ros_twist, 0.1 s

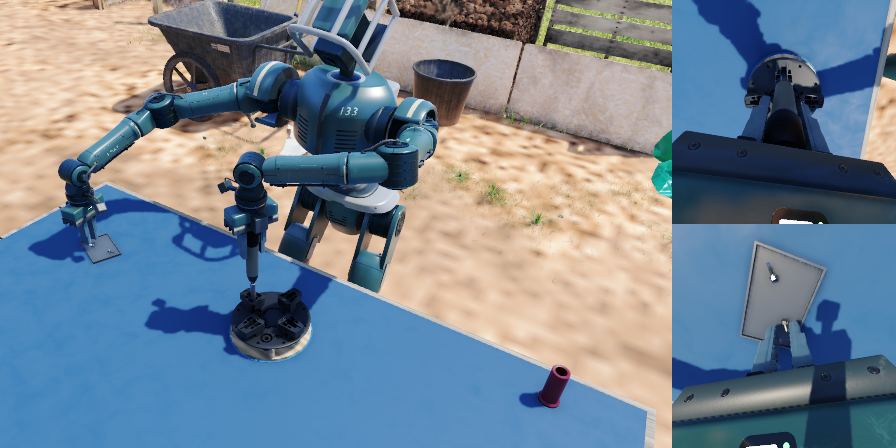R 502 -523 35, 0 0 -100, 99 13 0, 15. L 482 23 215, 1 0 -100, -91 41 0, 35. Base. Camera 1268 615 980, -74 -36 -57, -48 87 7

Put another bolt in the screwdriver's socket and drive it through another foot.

right_twist: {linear: {x: 0.002, y: 0.004, z: -0.020}, angular: {x: 0.00, y: 0.00, z: 0.00}}
right_gripper: {position: 0.015}
left_twist: {linear: {x: 0.000, y: 0.000, z: 0.000}, angular: {x: 0.00, y: 0.00, z: 0.00}}
left_gripper: {position: 0.000}
cmd_vel: {linear: {x: 0.000, y: 0.000}, angular: {z: 0.00}}
